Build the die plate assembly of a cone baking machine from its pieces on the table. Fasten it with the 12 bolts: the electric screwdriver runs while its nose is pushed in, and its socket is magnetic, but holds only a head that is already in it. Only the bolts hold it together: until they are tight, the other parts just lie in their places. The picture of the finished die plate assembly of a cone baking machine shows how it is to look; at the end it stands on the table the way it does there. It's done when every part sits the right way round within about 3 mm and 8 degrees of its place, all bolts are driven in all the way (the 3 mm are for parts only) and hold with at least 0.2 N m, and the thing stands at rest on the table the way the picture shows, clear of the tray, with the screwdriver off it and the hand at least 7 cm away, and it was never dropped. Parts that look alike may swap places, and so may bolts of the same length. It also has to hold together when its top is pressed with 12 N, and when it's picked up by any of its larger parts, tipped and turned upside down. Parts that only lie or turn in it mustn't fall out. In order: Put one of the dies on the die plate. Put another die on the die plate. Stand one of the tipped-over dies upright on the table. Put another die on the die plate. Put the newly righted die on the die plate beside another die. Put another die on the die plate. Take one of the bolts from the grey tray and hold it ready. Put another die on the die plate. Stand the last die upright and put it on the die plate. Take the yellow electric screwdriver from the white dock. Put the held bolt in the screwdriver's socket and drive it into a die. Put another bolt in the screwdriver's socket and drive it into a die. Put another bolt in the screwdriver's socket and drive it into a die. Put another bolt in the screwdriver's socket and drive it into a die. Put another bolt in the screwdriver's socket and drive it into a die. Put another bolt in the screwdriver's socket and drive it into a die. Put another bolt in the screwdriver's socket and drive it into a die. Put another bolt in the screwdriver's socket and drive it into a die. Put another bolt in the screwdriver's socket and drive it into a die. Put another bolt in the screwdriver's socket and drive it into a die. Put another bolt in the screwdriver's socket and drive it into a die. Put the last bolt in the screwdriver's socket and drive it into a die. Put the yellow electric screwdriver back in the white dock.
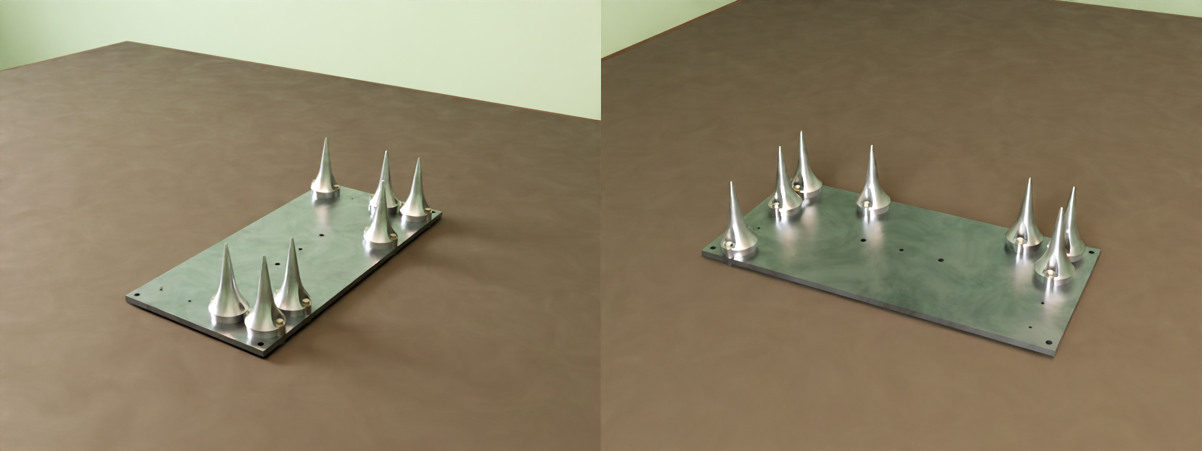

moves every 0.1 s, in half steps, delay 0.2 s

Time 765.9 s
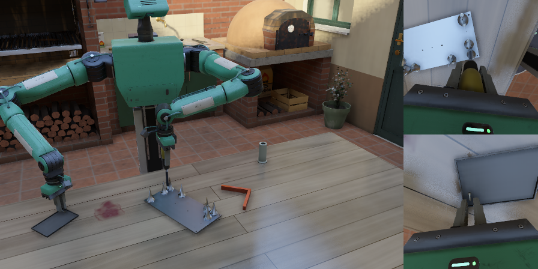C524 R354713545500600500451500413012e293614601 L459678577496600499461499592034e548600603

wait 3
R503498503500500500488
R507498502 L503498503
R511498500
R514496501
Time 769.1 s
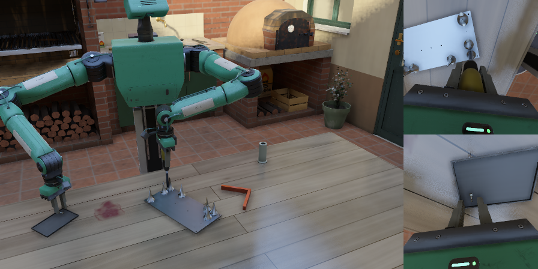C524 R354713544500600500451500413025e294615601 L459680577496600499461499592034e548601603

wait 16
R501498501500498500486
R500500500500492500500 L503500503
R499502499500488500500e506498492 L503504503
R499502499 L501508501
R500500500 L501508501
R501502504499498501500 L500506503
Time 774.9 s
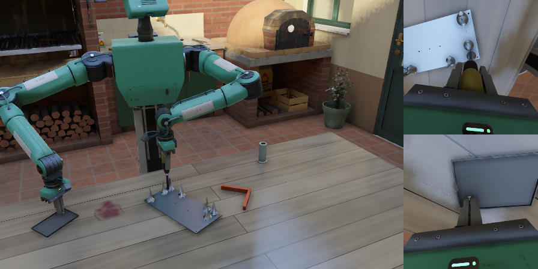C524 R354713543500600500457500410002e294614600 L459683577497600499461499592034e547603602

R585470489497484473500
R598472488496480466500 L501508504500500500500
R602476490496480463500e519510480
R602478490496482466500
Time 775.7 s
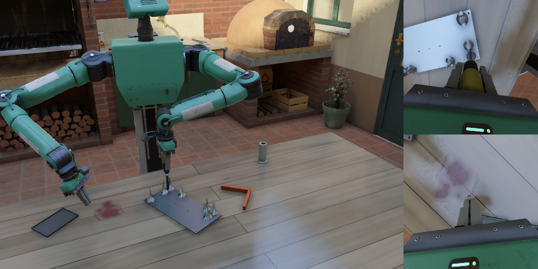C524 R388701538538592499479508403002e300617594 L459684577497600499461500592034e547603602

R597474487489486467500
R590476491488488470500
R574478494491490476500 L501508504
R553484495495492483500
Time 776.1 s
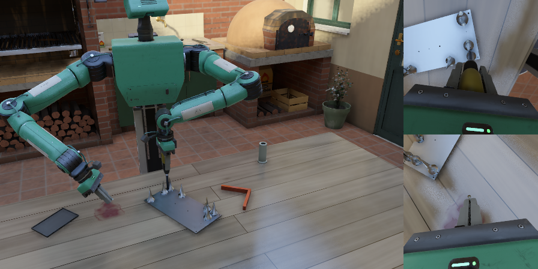C524 R411696535560580499492504400002e307624590 L459684577497600499461499592034e547603602

R527490497498496491500
hold
R501498504499500499500
hold
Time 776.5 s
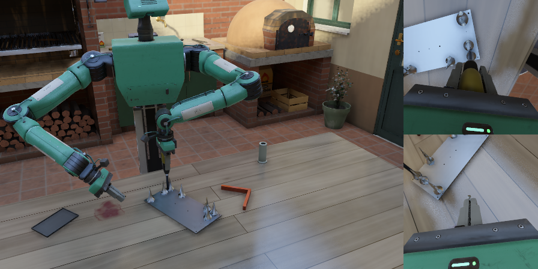C524 R422693533571571499499500400002e312629587 L459684577497600499461500592034e547603602

hold
R501498501
hold
hold
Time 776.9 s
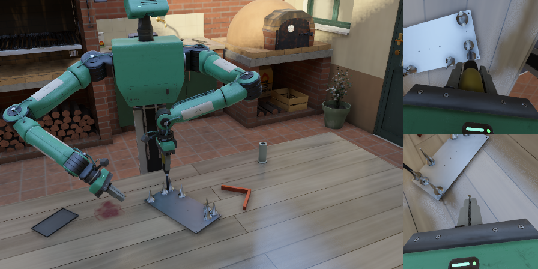C524 R422693533571570499499500400002e311629588 L459684577497600499461500592034e547603602

hold
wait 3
L503494503
L503468503
R501498501 L501444499
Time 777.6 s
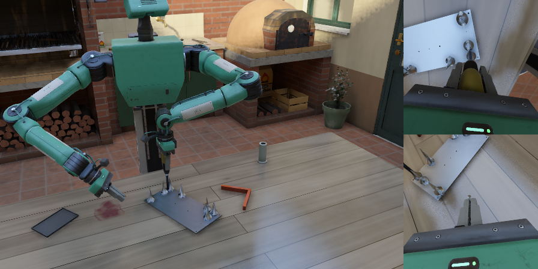C524 R422693533571570499499500400002e311629588 L459684577497600499461500592034e547603602

L499420493
L492424480501494510500
L485446460503480527500
L481468438504472540500e526524519
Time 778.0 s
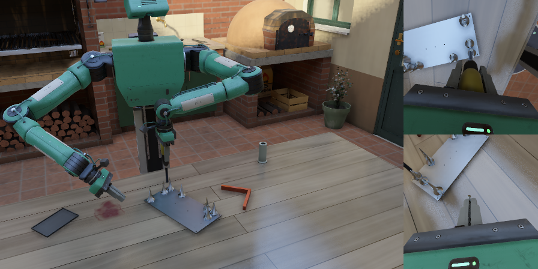C524 R422693533571570499499500400002e311629588 L459671576496600499461499592034e548597603

L479478424505470544500
L476482418507468546500
L472484420510470546500
L475482423512472543500
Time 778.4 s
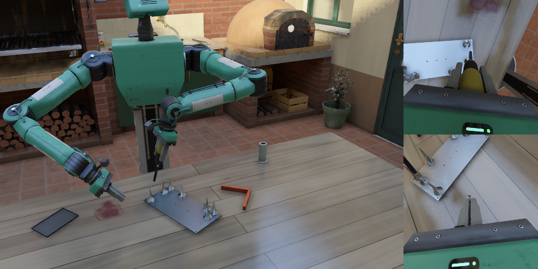C524 R423693533571570499499500400002e311629588 L454664561467595500445481581034e553601606

L477484428514472544500
L479494445510478534500e486544499
L479510468
L481512485
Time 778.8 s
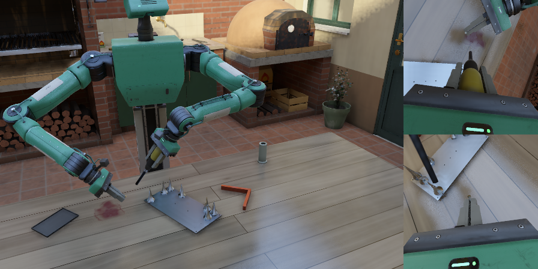C524 R422693533571570499499500400002e311629588 L448661545439579499440454566034e552613607

hold
hold
L503498503
L501498501500500503500
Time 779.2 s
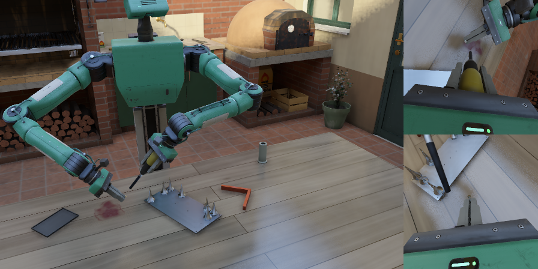C524 R422693533571570499499500400002e311629588 L445663541437577498440452564034e548616606

hold
hold
hold
hold
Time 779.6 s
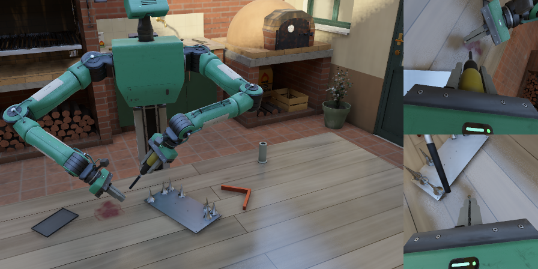C524 R422693533571570499499500400002e311629588 L445664541436577498440451564034e548616606

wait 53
L500498492490512501500
L498500474479526501500
L497502467473534500500
L496502469472534499500
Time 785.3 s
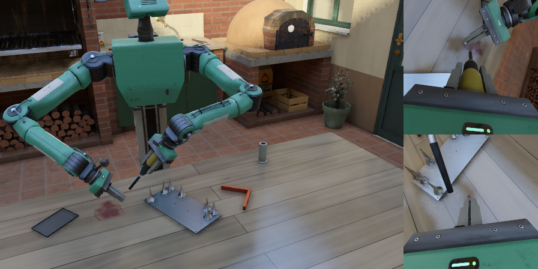C524 R422693533571570499499500400002e311629588 L445664539435576499445455570034e548617606

L495504477480524499500
L493504490492510500500
L496502498497502500500
L500498500
